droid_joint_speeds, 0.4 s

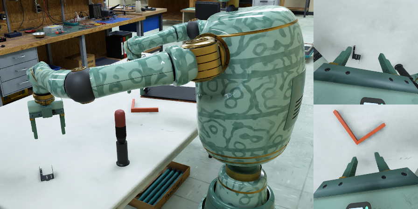R joints 93 24 -98 78 115 -94 -20, 563 -128 120, 1 1 -100, -98 -22 -2, 52. L joints 87 46 -86 70 114 -98 17, 585 358 119, 2 0 -100, -60 -80 -1, 81. Torso joints 297. Base. Camera -284 1032 648, 49 -78 -38, -85 -53 -2

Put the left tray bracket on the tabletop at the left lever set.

[0.00, 0.00, 0.00, -0.01, 0.00, 0.00, -0.01, 0.53, 0.00, -0.01, 0.00, -0.01, 0.00, 0.00, 0.00, 0.27, 0.000, -0.026, 0.141, -0.004]
